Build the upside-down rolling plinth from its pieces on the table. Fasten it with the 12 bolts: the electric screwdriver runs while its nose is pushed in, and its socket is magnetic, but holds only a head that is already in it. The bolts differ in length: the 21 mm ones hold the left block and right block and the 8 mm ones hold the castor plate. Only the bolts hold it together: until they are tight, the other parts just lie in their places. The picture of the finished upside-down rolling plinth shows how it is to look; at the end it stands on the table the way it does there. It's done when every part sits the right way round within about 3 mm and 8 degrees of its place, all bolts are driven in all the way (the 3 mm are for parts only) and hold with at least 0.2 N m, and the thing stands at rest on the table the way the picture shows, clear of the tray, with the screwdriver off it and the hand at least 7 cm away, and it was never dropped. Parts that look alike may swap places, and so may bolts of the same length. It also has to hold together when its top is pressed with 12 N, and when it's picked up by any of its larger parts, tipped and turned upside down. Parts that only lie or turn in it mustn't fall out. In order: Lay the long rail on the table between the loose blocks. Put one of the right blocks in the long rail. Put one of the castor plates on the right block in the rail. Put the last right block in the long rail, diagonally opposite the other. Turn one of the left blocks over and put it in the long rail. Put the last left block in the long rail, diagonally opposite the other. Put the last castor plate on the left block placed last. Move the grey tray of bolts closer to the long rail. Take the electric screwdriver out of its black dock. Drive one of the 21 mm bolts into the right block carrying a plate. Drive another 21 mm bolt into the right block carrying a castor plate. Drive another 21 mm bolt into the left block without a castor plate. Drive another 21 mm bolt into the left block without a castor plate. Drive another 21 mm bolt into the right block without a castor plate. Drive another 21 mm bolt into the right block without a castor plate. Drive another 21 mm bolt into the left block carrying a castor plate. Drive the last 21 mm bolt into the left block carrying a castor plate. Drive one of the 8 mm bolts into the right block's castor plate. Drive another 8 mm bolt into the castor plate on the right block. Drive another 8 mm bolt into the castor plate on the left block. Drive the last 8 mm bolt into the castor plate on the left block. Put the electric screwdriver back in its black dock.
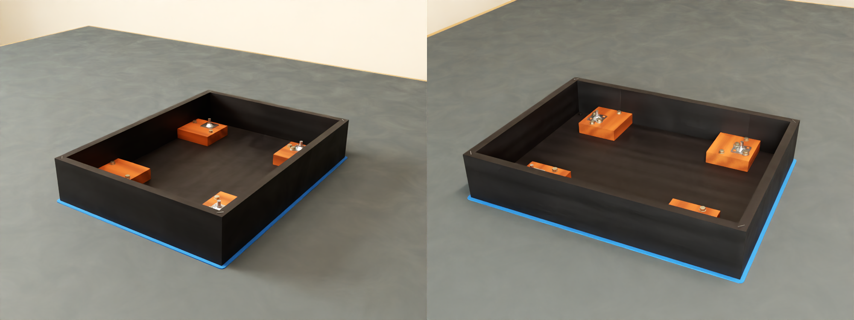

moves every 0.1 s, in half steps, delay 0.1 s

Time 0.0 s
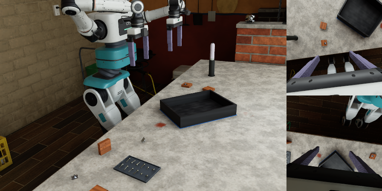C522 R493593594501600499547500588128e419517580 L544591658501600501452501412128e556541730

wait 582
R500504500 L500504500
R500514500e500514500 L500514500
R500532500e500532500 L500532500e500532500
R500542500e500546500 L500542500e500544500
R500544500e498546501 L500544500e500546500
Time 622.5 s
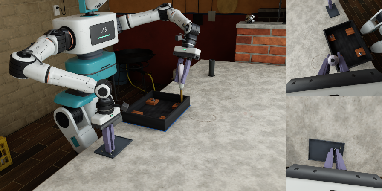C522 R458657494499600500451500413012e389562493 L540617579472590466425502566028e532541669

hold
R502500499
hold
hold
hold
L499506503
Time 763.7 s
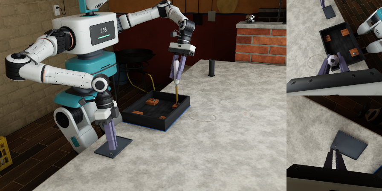C522 R465650486510599491520507598011e385563494 L535614586472590467425501566029e532537677

L499504498
L498506501
L498506501
L499504498
hold
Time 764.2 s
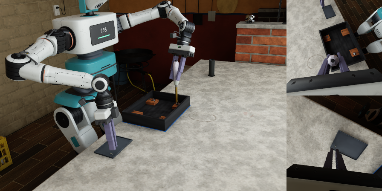C522 R465650486510599491520507598011e385563494 L534615585472590467425501566029e532538677

hold
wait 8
L503500501
L503502501
L500504500
L500504500
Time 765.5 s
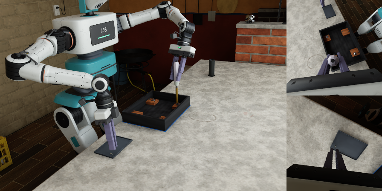C522 R465650486510599491520507598011e385563494 L535616585472590467425501566029e532538677

L501504502
L501504502
hold
hold
hold
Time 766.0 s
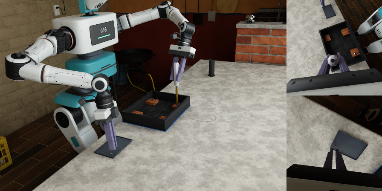C522 R464650486510599491520507598011e385563494 L535616585472590467425501566029e532538677

hold
hold
hold
hold
hold
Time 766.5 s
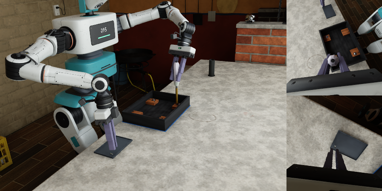C522 R464650486510599491520507598011e385563494 L535616585472590467425501566029e532538677

hold
L498500501
L498496501
L498490501
L500486500
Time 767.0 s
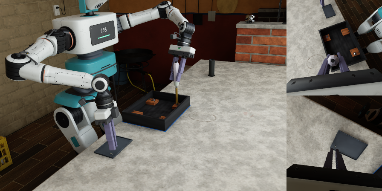C522 R465650486510599491520507598011e385563494 L535616585472590467425501566029e532538677

L500488500
hold
hold
hold
hold
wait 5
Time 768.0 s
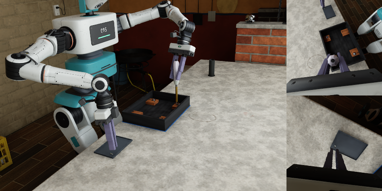C522 R465650486510599491520507598011e385563494 L535614585472590467425501566029e532537677

hold
hold
hold
hold
hold
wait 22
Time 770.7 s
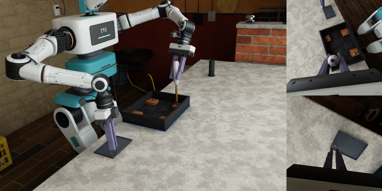C522 R465650486510599491520507598011e385563494 L535614585472590467425501566029e532537677

hold
hold
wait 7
L500502500
L500504500
L500504500
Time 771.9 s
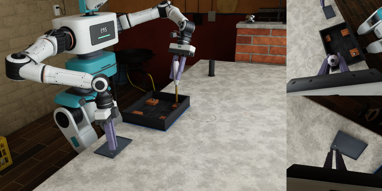C522 R465650486510599491520507598011e385563494 L535615585472590467425501566029e532538677

hold
L500500500
hold
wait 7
L500500500
L500504500
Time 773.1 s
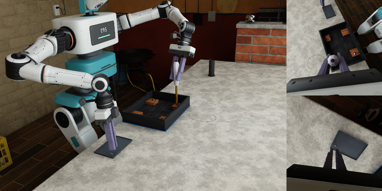C522 R465650486510599491520507598011e385563494 L535616585472590467425501566029e532538677

L500506500
L500504500
L500502500
hold
hold
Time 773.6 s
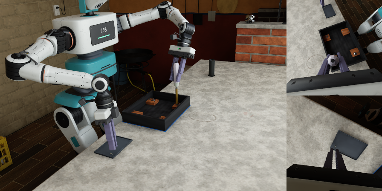C522 R465650486510599491520507598011e385563494 L535617585472590467425501566029e532539677

hold
hold
hold
hold
hold
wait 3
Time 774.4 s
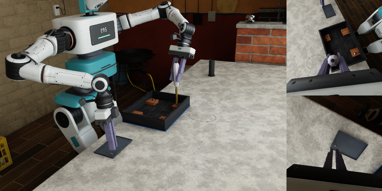C522 R465650486510599491520507598011e385563494 L535617585472590467425501566029e532539677

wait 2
R498502501
R498506501500502500500
R496514500
R496522500500504500500
R494524501
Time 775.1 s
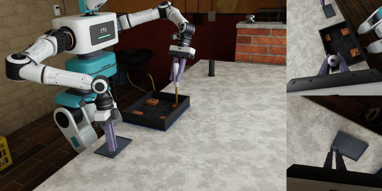C522 R464653486510599491522507597011e385564494 L535617585472590467425501566029e532539677

R497522502500502500500
R498516501500502500500
R500510500
R500506500
hold
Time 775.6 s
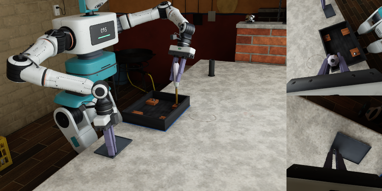C522 R463656486509599490523507597011e385565494 L535617585472590467425501566029e532539677

hold
R500504500500500500495
hold
hold
hold
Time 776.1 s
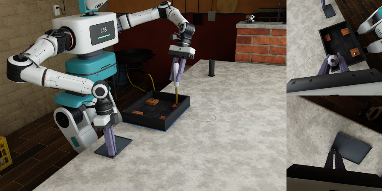C522 R463656486509599490524508597006e385565494 L535617585472590467425501566029e532539677

hold
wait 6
R498504505
R497502506
R496502509504500500500
R492502511506500503500
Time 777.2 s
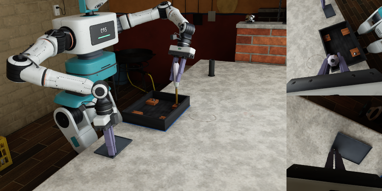C522 R463656486509599490524508597006e385565494 L535617585472590467425501566029e532539677

R491502508509500508500
R491504505513500511500
R493504504512500509500
R495504503507500508503
R497504502503500505500
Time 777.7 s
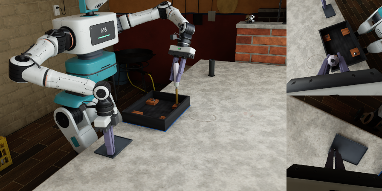C522 R461657488502600499523501597006e388566494 L535617585472590467425501566029e532539677

hold
L500500500
L500502500
L500504500
L500506500
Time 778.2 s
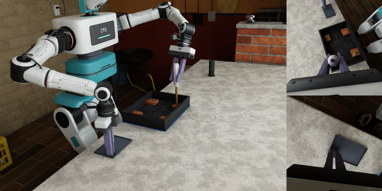C522 R461657488501600500523500597009e389566494 L535617585472590467425501566029e532539677

L500508500
L500510500
R504500500 L500510500
R506500499 L498510501
R508498498 L498510501
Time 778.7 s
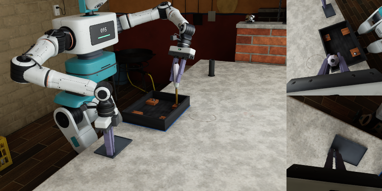C522 R461657488501600500523500597009e389566494 L535618585472590467425501566029e532539676

R508498498 L500510500
R506500499 L500510500
hold
R500502500 L498510501
R500502500500500500503
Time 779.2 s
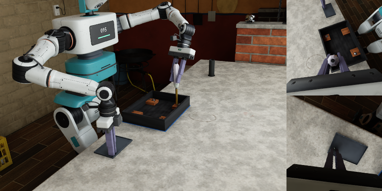C522 R463657488501600500523500597009e391566494 L535618585472590467425501566029e532539676

R500502500500500500503
R500500500500500500503 L497510499
R500500500500500500503 L498510501
R502500499500500500496
L500510500
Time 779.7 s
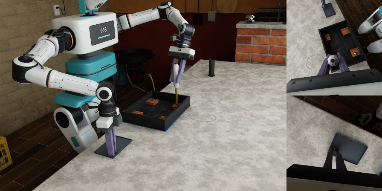C522 R462657488501600500523500597012e390566494 L534618585472590467425501566029e532539676

hold
hold
L498510501
R497500499 L498512501
R496502500
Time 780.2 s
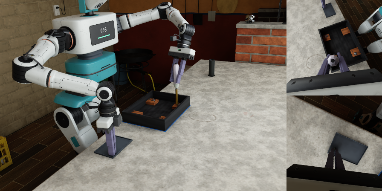C522 R463657488501600500523500597005e390566494 L534619585472590467425501566029e532539676

R496502500 L500512500
R496502500
hold
R498504501
R500504500500500500495
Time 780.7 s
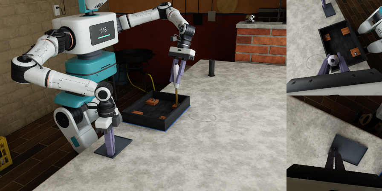C522 R461657488501600500523500597005e389566494 L535619585472590467425501566029e532540676

L500512500
hold
hold
hold
hold
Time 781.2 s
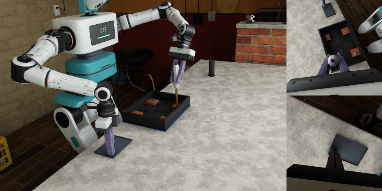C522 R461657488501600499523500597002e389566494 L535619585472590467425500566029e532540676

L500512500
hold
hold
hold
hold
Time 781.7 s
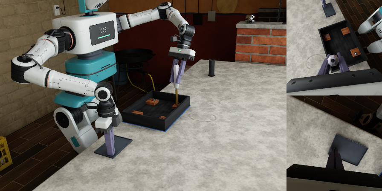C522 R461657488501600499523500597002e389566494 L535619585472590467425500566029e532540676

hold
hold
hold
hold
hold
